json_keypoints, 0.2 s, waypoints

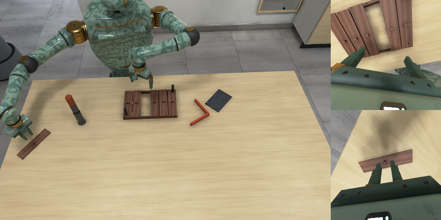R 543 -611 65, 0 -1 -100, -63 78 0, 26. L 436 37 144, 0 0 -100, -67 -74 0, 110. Base. Camera 1364 -88 1190, -55 16 -82, 29 96 -1
{"right": {"points": [543.0, -610.0, 185.2, 557.5, -628.3, 65.3, 528.8, -592.9, 65.1]}, "left": {"points": [436.3, 37.0, 264.2, 392.4, -10.9, 144.3, 479.7, 85.0, 144.1]}, "base": [0.0, 0.0, 0.000]}

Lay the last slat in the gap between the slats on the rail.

{"right": {"points": [543.3, -609.4, 180.3, 558.1, -627.9, 60.4, 529.4, -592.4, 60.1]}, "left": {"points": [435.7, 37.5, 263.3, 392.0, -10.8, 143.4, 479.4, 85.0, 143.1]}, "base": [-0.1, -0.4, 0.000]}
